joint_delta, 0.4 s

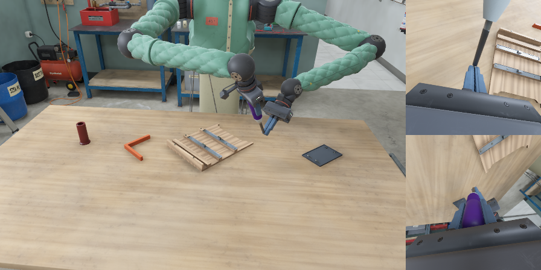R joints 83 13 -85 77 -69 85 -58, 790 172 258, -37 31 -88, -83 -53 17, 33. L joints 59 65 -81 121 48 -37 -151, 718 232 120, 54 -46 -70, -64 -77 1, 1. Torso joints 712. Base. Camera 1798 81 760, -85 -9 -53, -10 99 0

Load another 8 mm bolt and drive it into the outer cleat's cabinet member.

R499501501501500499501467 L499500503501496504503499 B500500500
